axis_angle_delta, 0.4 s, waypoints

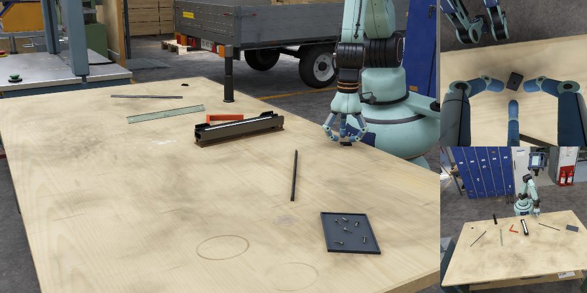R 251 163 17, 1 1 -100, 60 80 1, 36, tips 0 -26 133, 22 13 133, -23 13 133. Base. Camera 1192 1191 489, -43 -84 -34, -89 46 -1

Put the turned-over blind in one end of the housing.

position: 0.1 -0.2 -0.7; rotation: 0.00 0.00 -1.00 20.7; thumb: 0.0 0.1 0.0; index: -0.1 -0.1 0.0; middle: 0.1 0.1 -0.1
